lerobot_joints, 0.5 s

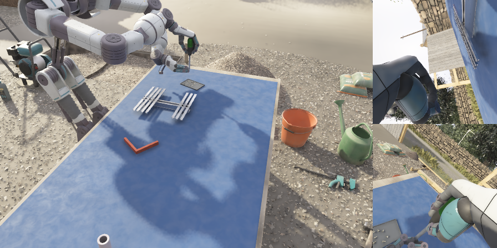R joints 100 15 -83 100 37 -78 68, 743 191 292, 16 2 -99, 94 30 16, 17, tips 24 40 153, 34 75 154, 9 80 155. L joints 90 55 -112 112 -55 -54 58, 749 190 162, 95 25 -18, -30 91 -28, 0, tips 24 -50 133, 28 -66 135, 9 -55 84. Torso joints 495. Base. Camera 1220 -1434 968, -23 77 -59, 95 30 2
{"right_j1.pos": 100.1, "right_j2.pos": 15.2, "right_j3.pos": -83.4, "right_j4.pos": 99.5, "right_j5.pos": 37.1, "right_j6.pos": -77.7, "right_j7.pos": 67.9, "right_grip.pos": 14, "right_thumb_x.pos": 23.9, "right_thumb_y.pos": 40.1, "right_thumb_z.pos": 152.6, "right_index_x.pos": 34.0, "right_index_y.pos": 74.6, "right_index_z.pos": 154.1, "right_middle_x.pos": 9.4, "right_middle_y.pos": 80.0, "right_middle_z.pos": 154.7, "left_j1.pos": 90.2, "left_j2.pos": 54.7, "left_j3.pos": -111.5, "left_j4.pos": 112.2, "left_j5.pos": -54.6, "left_j6.pos": -54.4, "left_j7.pos": 57.7, "left_grip.pos": 0, "left_thumb_x.pos": 24.2, "left_thumb_y.pos": -50.2, "left_thumb_z.pos": 132.6, "left_index_x.pos": 27.7, "left_index_y.pos": -65.8, "left_index_z.pos": 134.8, "left_middle_x.pos": 8.8, "left_middle_y.pos": -54.7, "left_middle_z.pos": 83.6, "t1.pos": 494.8, "forward.pos": 0.0, "left.pos": 0.0, "turn_left.pos": 0.0}

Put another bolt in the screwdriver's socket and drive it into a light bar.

{"right_j1.pos": 99.8, "right_j2.pos": 11.6, "right_j3.pos": -83.2, "right_j4.pos": 97.8, "right_j5.pos": 33.9, "right_j6.pos": -87.9, "right_j7.pos": 76.9, "right_grip.pos": 1, "right_thumb_x.pos": 23.8, "right_thumb_y.pos": 66.1, "right_thumb_z.pos": 142.7, "right_index_x.pos": 32.9, "right_index_y.pos": 69.8, "right_index_z.pos": 153.4, "right_middle_x.pos": 8.1, "right_middle_y.pos": 59.7, "right_middle_z.pos": 145.3, "left_j1.pos": 90.2, "left_j2.pos": 54.6, "left_j3.pos": -111.6, "left_j4.pos": 112.1, "left_j5.pos": -54.6, "left_j6.pos": -54.4, "left_j7.pos": 57.7, "left_grip.pos": 0, "left_thumb_x.pos": 24.9, "left_thumb_y.pos": -52.9, "left_thumb_z.pos": 131.0, "left_index_x.pos": 28.0, "left_index_y.pos": -63.9, "left_index_z.pos": 133.5, "left_middle_x.pos": 8.8, "left_middle_y.pos": -54.6, "left_middle_z.pos": 83.2, "t1.pos": 495.2, "forward.pos": 0.0, "left.pos": 0.0, "turn_left.pos": 0.0}
